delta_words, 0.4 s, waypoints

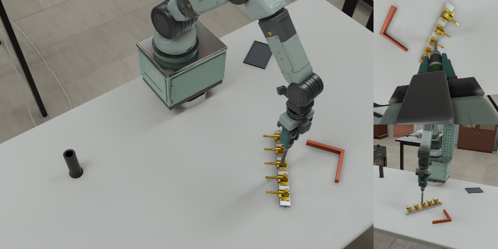R 314 1078 784, 0 100 0, -82 0 -57, 31. Camera 1276, 0 79 61, 100 0 0

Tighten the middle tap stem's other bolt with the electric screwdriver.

R right 16 up 18 away 20 close 9
